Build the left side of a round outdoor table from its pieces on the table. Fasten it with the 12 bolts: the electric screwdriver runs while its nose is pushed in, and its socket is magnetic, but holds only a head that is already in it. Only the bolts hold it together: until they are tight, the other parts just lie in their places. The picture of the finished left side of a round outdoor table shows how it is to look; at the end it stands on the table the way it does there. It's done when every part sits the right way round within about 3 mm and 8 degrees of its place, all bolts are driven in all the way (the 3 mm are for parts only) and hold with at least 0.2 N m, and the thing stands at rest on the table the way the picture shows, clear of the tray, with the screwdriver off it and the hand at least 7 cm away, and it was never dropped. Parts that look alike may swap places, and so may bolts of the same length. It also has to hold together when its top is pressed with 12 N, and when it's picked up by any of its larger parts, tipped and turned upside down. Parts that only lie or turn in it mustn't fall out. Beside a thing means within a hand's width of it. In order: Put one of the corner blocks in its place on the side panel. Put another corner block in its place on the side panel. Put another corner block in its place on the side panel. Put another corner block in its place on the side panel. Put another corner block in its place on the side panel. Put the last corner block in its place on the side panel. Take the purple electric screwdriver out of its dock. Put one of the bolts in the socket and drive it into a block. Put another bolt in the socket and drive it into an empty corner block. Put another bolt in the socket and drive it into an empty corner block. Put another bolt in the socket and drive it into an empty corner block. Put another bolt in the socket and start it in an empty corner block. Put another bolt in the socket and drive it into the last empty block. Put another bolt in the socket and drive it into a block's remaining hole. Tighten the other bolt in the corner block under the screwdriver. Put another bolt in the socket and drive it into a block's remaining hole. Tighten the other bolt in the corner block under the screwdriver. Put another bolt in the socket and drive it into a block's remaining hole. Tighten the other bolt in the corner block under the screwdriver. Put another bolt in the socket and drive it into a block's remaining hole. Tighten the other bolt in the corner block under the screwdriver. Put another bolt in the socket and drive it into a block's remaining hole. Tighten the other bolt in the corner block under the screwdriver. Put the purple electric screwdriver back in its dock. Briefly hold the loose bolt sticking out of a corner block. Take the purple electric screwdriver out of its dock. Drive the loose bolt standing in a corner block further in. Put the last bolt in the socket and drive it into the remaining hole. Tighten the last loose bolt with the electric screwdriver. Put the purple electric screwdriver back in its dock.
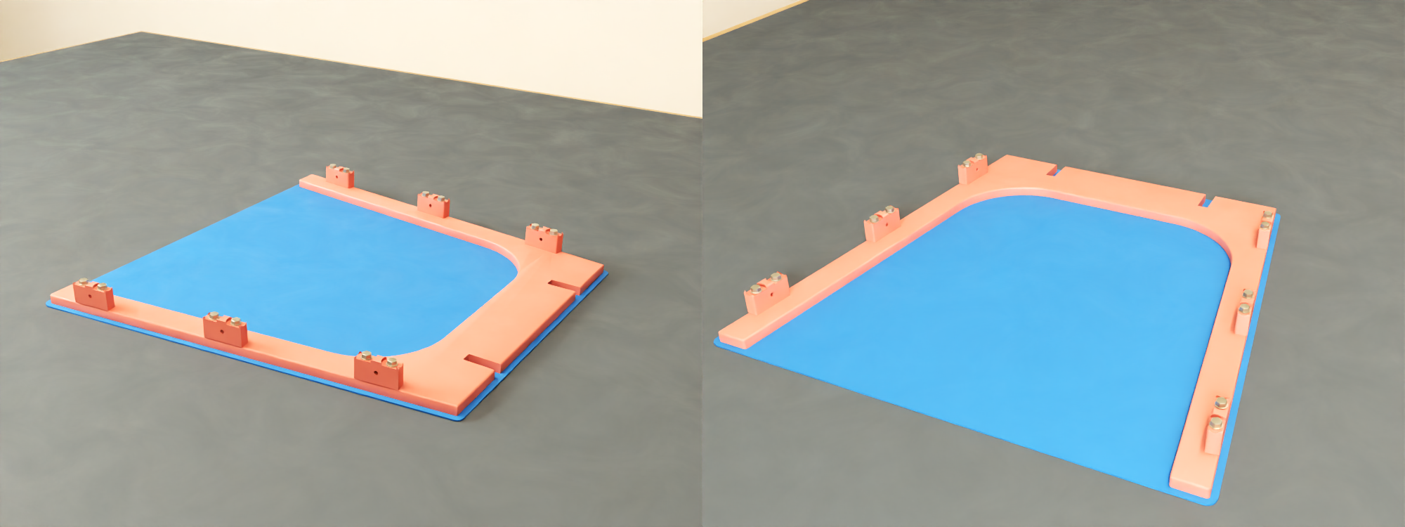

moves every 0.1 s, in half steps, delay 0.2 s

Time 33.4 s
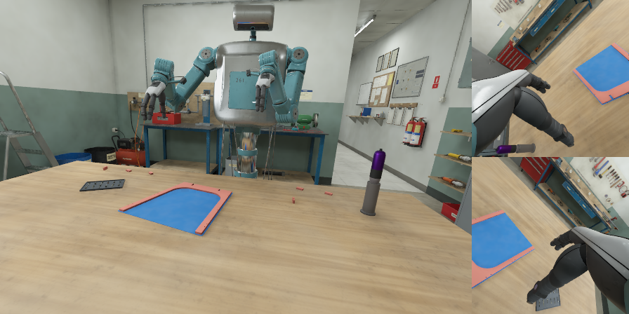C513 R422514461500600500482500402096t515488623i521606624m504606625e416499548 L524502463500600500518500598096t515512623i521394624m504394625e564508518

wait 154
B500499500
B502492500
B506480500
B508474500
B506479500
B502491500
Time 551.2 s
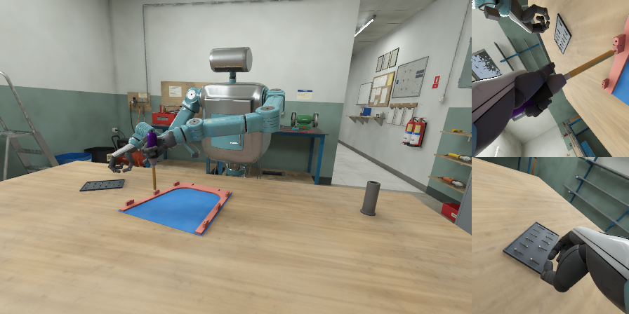C513 R376580474510596472407499462000t518536606i519557608m506544574e402556566 L421547423461538416590497457000t565404579i521469577m505473563e531512459

L498508501
Li501500492
hold
hold
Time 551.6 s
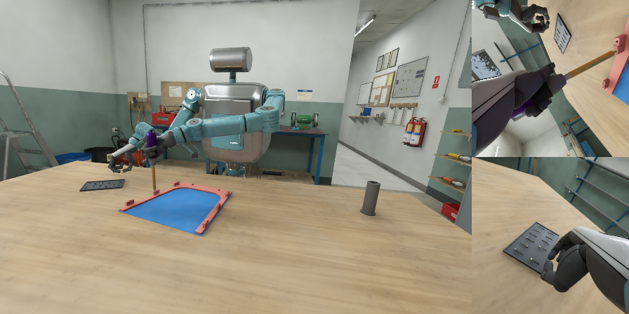C513 R376580474510596472407499462000t518536606i519557608m506544574e402556566 L421547423461538416590496457000t566404579i521469577m505473563e531512459

hold
hold
hold
hold
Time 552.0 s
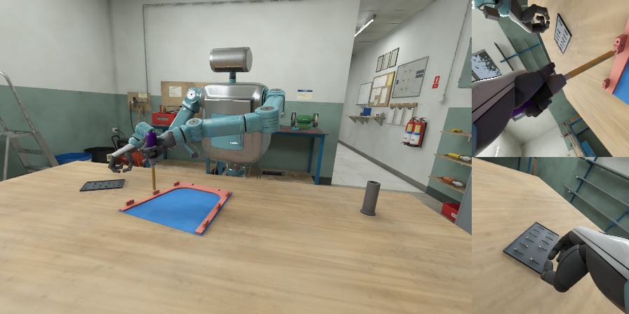C513 R376580474510596472407499462000t518536606i519557608m506544574e402556566 L421547423461538416590497457000t566404579i521469577m505473563e531512459

hold
hold
hold
hold
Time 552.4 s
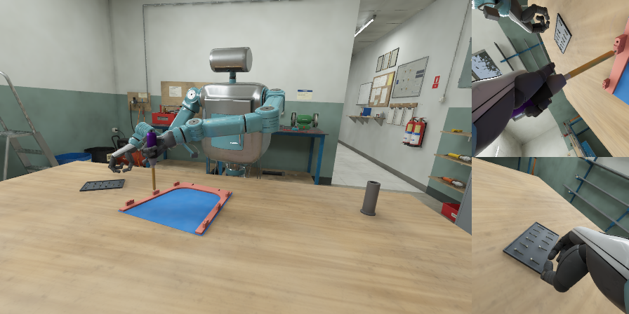C513 R376580474510596472407499462000t518536606i519557608m506544574e402556566 L421547423461538416590497457000t566404579i521469577m505473563e531512459

hold
hold
hold
hold
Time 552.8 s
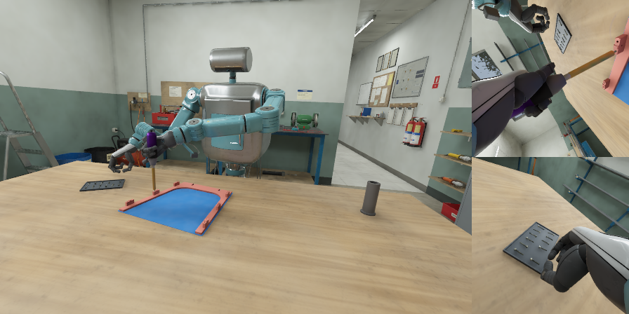C513 R376580474510596472407499462000t518536606i519557608m506544574e402556566 L421547423461538416590497457000t566404579i521470577m505473563e531512459

hold
hold
hold
hold
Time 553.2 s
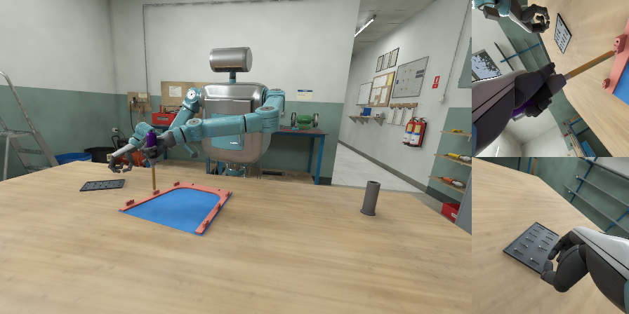C513 R376580474510596472407499462000t518536606i519557608m506544574e402556566 L421547423461538416590497457000t566404579i521470577m505473563e531512459

hold
hold
hold
hold
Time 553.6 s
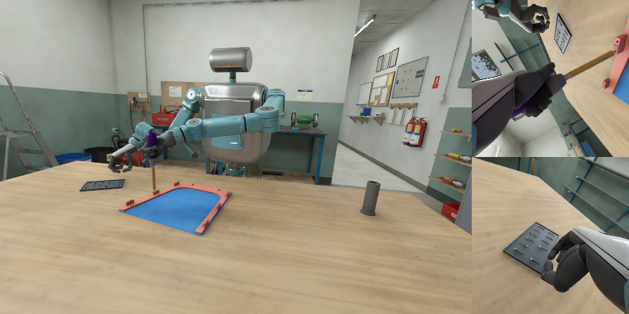C513 R376580474510596472407499462000t518536606i519557608m506544574e402556566 L421547423461538416590497457000t566404579i521470577m505473563e531512459

hold
hold
hold
hold
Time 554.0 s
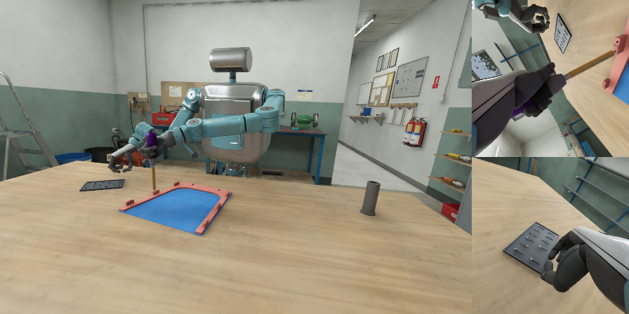C513 R376580474510596472407499462000t518536606i519557608m506544574e402556566 L421547423461538416590497457000t566404579i521470577m505473563e531512459

hold
hold
hold
hold
